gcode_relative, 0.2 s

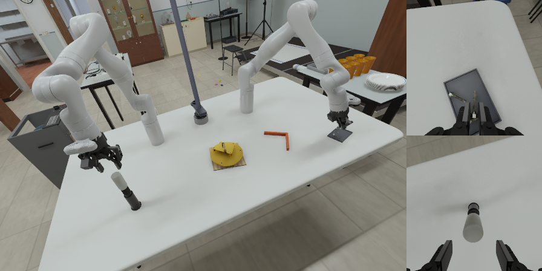R 474 -512 276, 0 0 -100, -26 -96 0, 60. L 557 597 76, 8 43 -90, 99 -17 1, 10. Camera 1062 -295 749, -75 20 -63, 36 92 -14

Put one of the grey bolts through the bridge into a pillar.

T1 G91 G1 X0.1 Y0.1 Z0.0
T2 G91 G1 X-12.9 Y-38.5 Z19.0 A-5.4 B1.4 C-1.7 S0.4
